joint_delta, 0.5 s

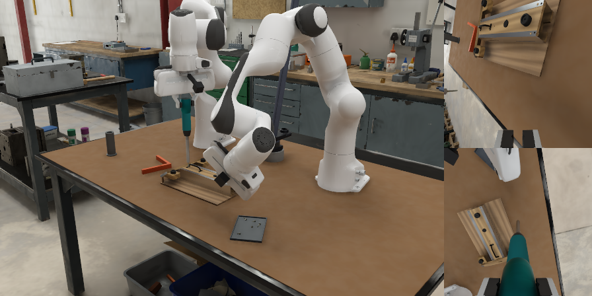R joints 42 20 -1 87 0 73 -34, 559 78 365, 0 0 -100, 97 -26 0, 35. L joints 45 26 -44 128 71 72 -35, 546 224 133, -14 -72 -68, -26 69 -67, 9. Camera 1456 1135 686, -67 -67 -33, -70 71 -1

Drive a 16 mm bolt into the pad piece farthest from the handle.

R500499500500500500500466 L622410436598293237273501
